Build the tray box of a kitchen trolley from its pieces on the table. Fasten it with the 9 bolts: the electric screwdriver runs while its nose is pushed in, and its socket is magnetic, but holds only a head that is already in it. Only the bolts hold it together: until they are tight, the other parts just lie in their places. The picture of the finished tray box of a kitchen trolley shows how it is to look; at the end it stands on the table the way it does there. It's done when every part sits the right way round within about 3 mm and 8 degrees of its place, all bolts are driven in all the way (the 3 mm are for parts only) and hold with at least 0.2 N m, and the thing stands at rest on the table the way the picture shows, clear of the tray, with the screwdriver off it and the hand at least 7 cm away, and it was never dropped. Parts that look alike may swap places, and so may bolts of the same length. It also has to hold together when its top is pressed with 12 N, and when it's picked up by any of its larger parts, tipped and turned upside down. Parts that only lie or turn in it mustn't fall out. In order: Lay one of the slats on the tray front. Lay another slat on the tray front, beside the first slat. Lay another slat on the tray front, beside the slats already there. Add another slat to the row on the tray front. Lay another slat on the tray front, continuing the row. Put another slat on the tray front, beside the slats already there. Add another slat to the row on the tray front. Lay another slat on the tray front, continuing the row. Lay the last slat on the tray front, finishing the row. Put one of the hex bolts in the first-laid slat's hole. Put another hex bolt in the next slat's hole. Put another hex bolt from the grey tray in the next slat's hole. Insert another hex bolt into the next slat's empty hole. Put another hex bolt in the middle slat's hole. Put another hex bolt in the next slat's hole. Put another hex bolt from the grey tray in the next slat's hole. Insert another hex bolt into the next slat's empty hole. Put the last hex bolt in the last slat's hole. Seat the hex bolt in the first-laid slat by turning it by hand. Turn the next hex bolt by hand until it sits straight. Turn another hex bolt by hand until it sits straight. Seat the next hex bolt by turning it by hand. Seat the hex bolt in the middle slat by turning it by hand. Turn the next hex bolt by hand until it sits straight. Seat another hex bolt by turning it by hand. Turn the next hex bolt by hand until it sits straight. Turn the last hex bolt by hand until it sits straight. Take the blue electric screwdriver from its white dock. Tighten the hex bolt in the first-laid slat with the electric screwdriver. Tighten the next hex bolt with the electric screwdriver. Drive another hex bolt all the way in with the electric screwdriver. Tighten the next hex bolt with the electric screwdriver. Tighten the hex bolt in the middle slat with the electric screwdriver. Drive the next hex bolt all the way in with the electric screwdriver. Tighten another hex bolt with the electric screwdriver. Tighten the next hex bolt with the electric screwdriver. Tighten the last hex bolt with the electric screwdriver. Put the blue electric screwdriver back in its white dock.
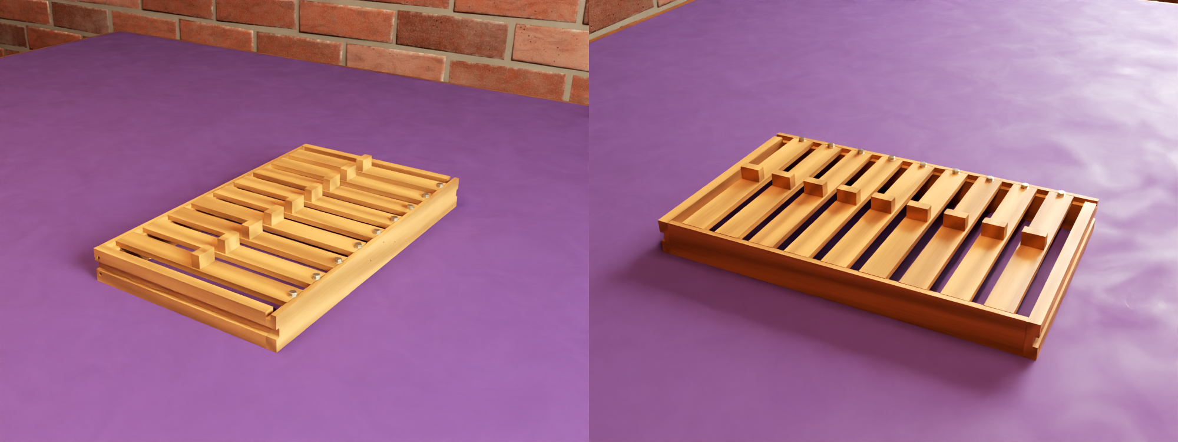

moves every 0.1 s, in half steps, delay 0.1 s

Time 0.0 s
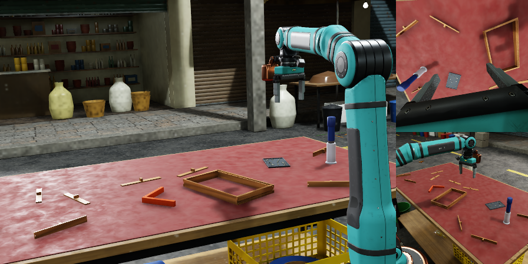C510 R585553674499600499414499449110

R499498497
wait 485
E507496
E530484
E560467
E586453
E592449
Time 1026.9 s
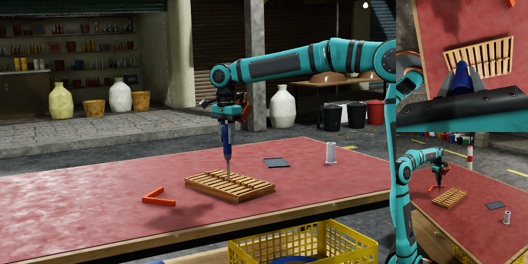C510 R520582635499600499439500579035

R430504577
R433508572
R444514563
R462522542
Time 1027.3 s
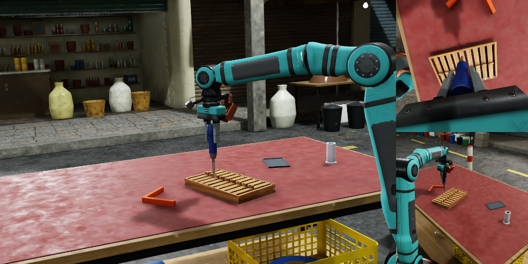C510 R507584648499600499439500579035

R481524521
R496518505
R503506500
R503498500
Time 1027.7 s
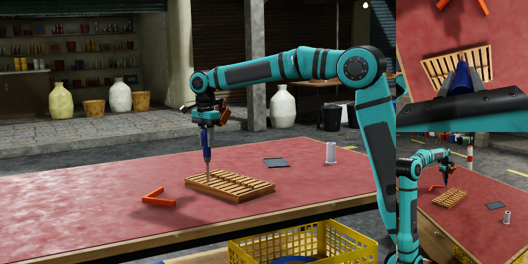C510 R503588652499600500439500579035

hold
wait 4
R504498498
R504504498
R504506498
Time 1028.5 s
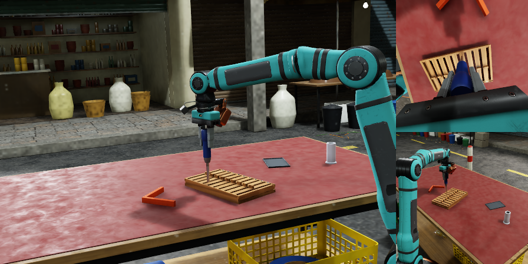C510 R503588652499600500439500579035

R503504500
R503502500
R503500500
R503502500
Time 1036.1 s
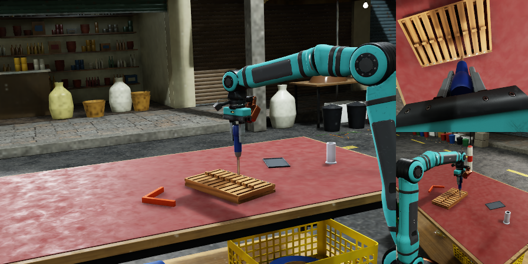C510 R534590676499600500438500579035

R503502500
hold
hold
hold
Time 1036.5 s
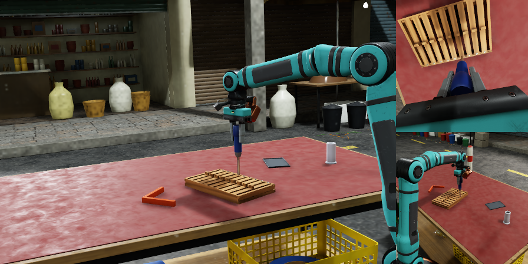C510 R534590676499600499438500579035

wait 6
R500502500498500499500
R500498503497500498500
R497496508494500495500
R493498512491500493500
R489500517487500490500
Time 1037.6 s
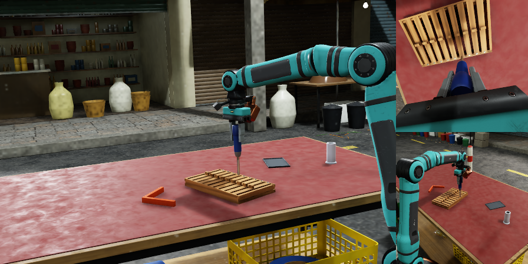C510 R534590677500600498438502579035

R486502517486500489500
R485502519486500489500
R485504519487500490500
R485504519487500490500
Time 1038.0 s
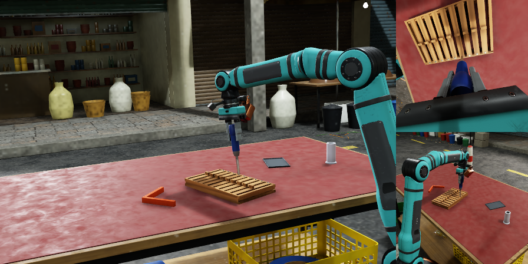C510 R531590680508599488439514578035

R487504520487500490500
R485504519487500490500
R487506520487500490500
R486506517489500491500
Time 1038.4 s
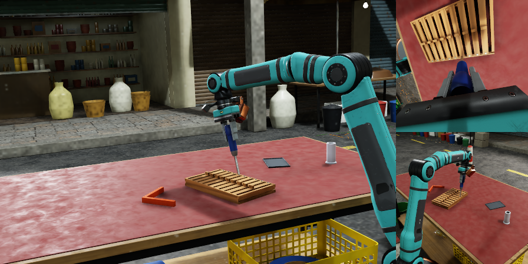C510 R529591683516596478440527576035

R488506519489500491500
R486506517489500491500
R488506519489500491500
R488506519489500491500
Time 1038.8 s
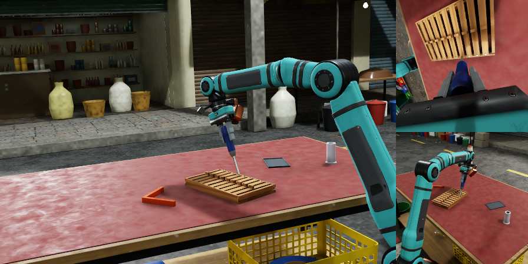C510 R526592686523592469443539572035

R492506514491500493500
R494504511492500494500
R498496503495500496500
R501490498
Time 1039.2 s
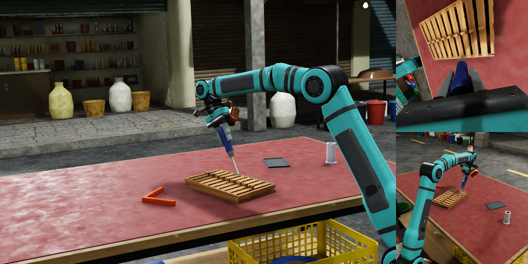C510 R524593689528588462445547569035

R505482494503500502500
R503476492506500505500
R494468488508500506500
R477464474513500510500
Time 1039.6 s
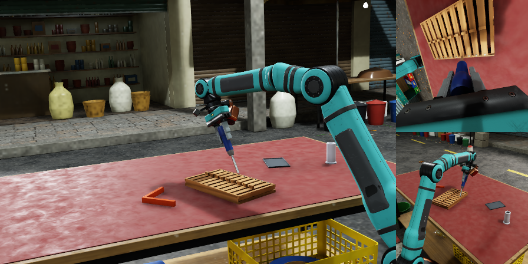C510 R524592688527589463445546570035

R453460456522500517500
R434462435531500525500
R422464421539500531500
R419470419539500531500
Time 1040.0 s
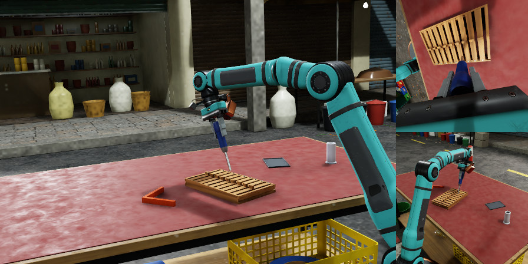C510 R517586682519595474441532575035

R418478423536500528500
R426484439528500522500
R440488460
R459490481
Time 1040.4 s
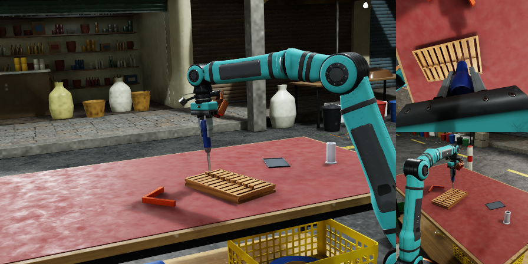C510 R502582668503600497438504579035

R478494493500500503500
hold
hold
hold
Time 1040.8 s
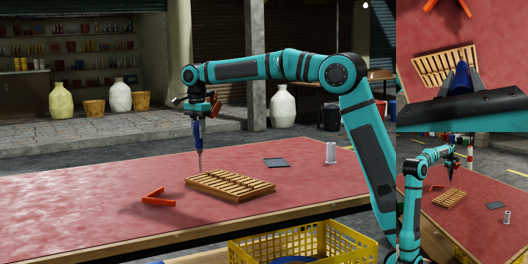C510 R496582666500600499438501579035

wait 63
R504496498
R510494490
R518494481
R533494457
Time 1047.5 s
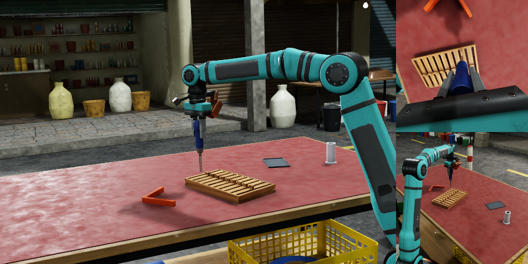C510 R497582665500600499438501579035

R548496439
R563496420
R572494411
R574496405
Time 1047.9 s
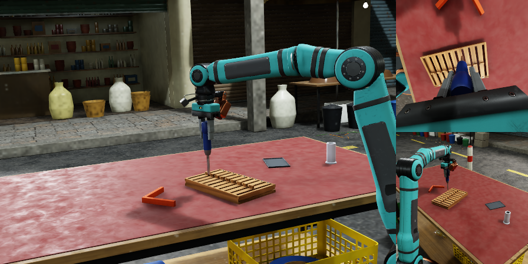C510 R506582654500600499438500579035

R575496407
R572496411500500500500
R566496419
R552496437
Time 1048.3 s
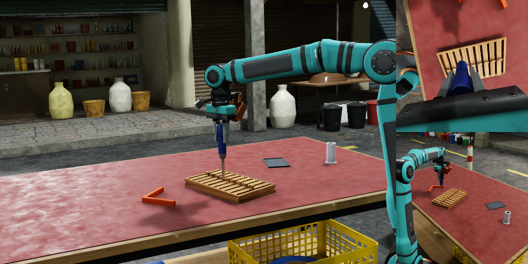C510 R518582637499600500438500579035

R537496456
R521496476
R511496489
hold
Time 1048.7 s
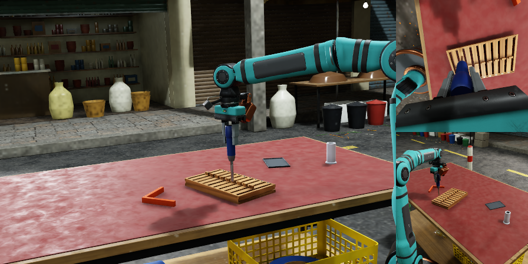C510 R524582630500600500438500579035

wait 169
R504490501
R506476502
R516464512
R540458534
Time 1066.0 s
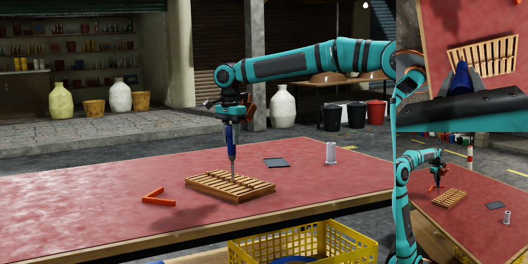C510 R525581630500600499438500579035

R566462555
R588470572
R596478578
R598484582
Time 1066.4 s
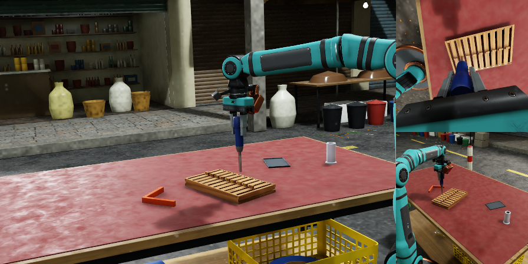C510 R534575638499600499438500579035

R598486582
R598486582
R599486581
R599486581
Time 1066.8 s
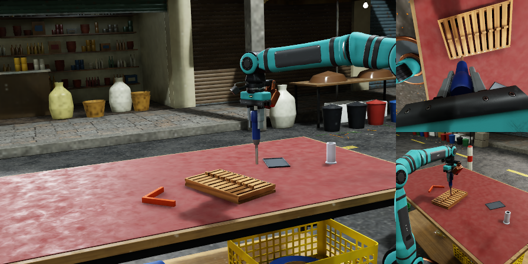C510 R551573653499600499438500579035

R601486582
R598486582
R598486582
R598486582
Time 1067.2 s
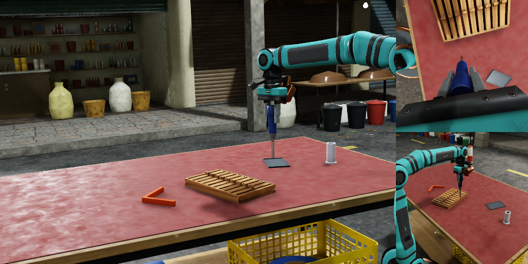C510 R569571668499600499438500579035

R598486582
R598486582
R598488582500500500500
R600488583
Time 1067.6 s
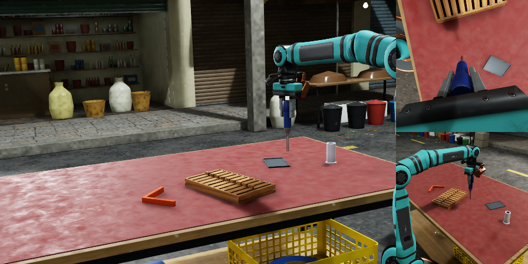C510 R586569683499600499438500579035

R601488585
R600488583
R600488583
R598488582
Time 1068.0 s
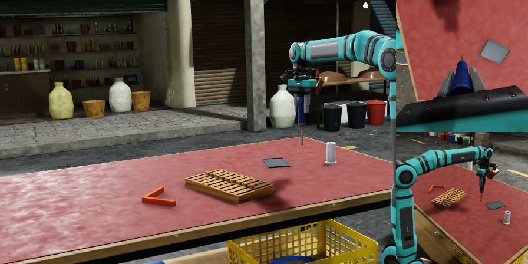C510 R603568698498600499438500579035

R598488582
R598486582
R597488581
R596490578
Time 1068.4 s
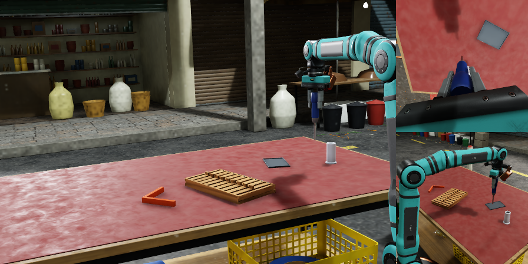C510 R621566713498600499438500579035

R590498573
R579508565
R559520549
R533528529
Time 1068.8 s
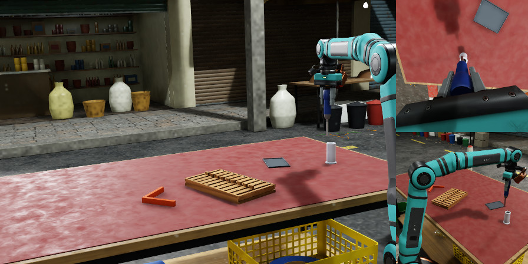C510 R637566727498600499438500579035

R514528508
R501518498
hold
hold
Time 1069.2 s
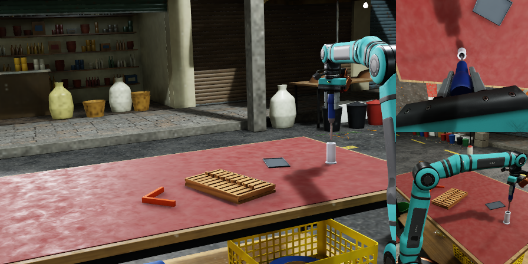C510 R642571731498600499438500579035

hold
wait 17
R500498497
R500508497
R498520496
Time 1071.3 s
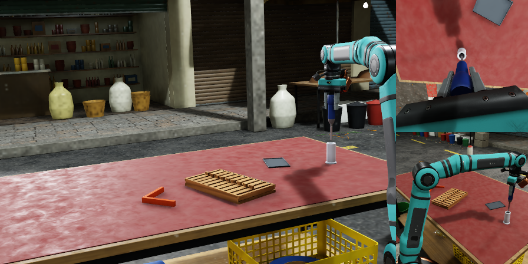C510 R641572731498600499438500579035

R499538494
R499552494
R501562496
R500566497
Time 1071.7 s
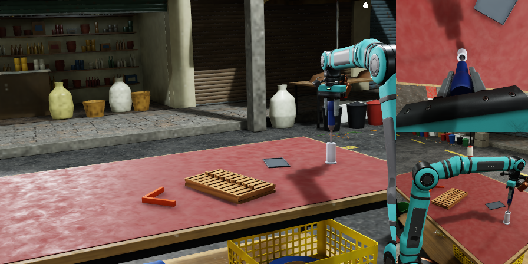C510 R641580730498600499438500579035

R500562497
R500554497
R500540497
R500528497
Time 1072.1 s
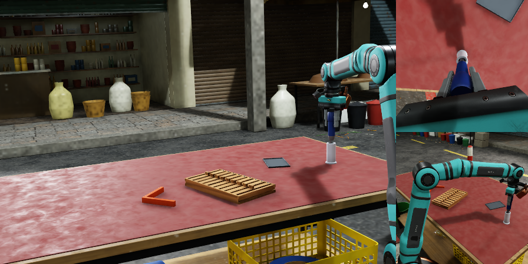C510 R641591730498600499438500579035

R498516499
R500510497
R500506497
hold
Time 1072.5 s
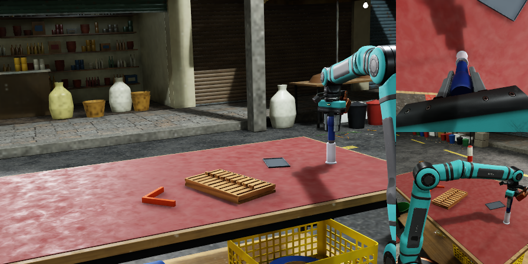C510 R641595730498600499438500579035

hold
R501498498
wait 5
R501498498501500498517
hold
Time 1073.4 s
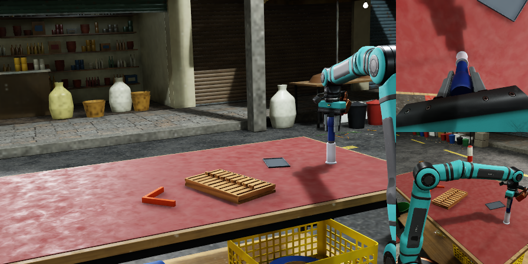C510 R641596730498600499438499579035

hold
hold
hold
R500486497
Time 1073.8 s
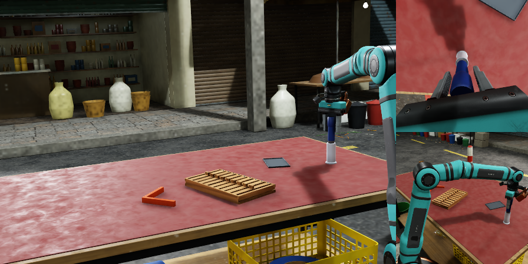C510 R642596730498600499438499579052

R500468497
R498442499
R498418499
R498404499
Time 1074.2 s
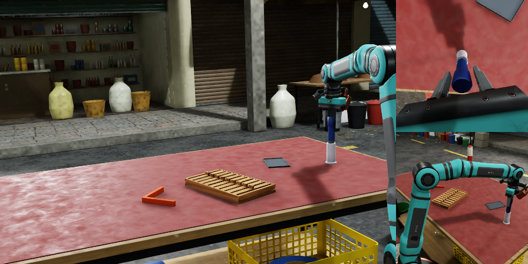C510 R642590730498600499438499579052

R500402497
R500418497
R500438497
R500464497
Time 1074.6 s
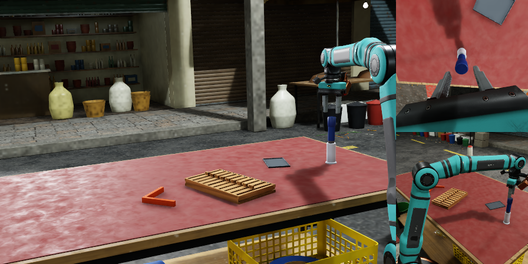C510 R641574730498600500438499579052

R500482497
hold
hold
hold
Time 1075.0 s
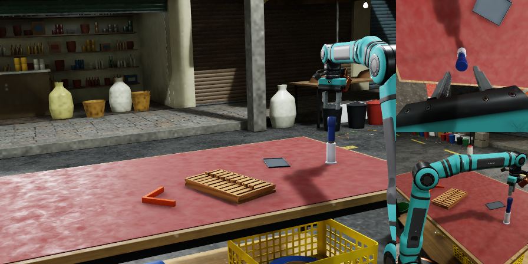C510 R642571731498600499438499579052

hold
hold
hold
hold
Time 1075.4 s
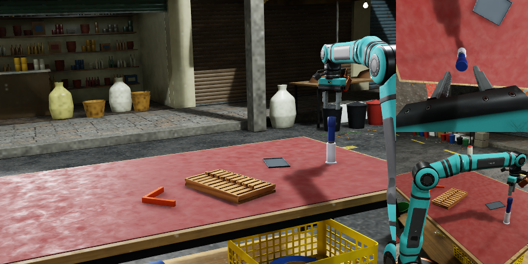C510 R642571730498600499438499579052

hold
hold
hold
hold
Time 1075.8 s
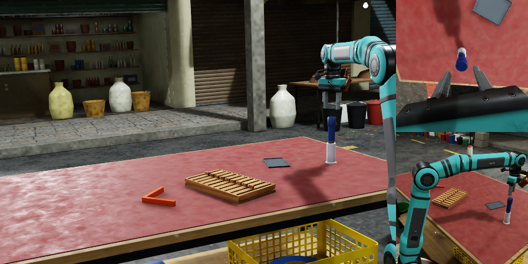C510 R642571730498600499438499579052

done
